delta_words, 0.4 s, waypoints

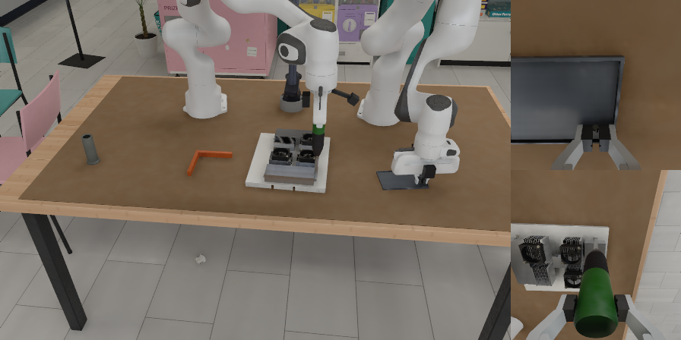R 170 691 1206, 2 100 -1, -14 0 -99, 37. L 507 921 1197, 0 100 0, 100 0 1, 6. Camera 939, -2 59 81, 100 3 0

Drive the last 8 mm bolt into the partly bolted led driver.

R up 1 tipaway 0 close 37 L left 4 up 1 away 4 tipaway 0 open 1
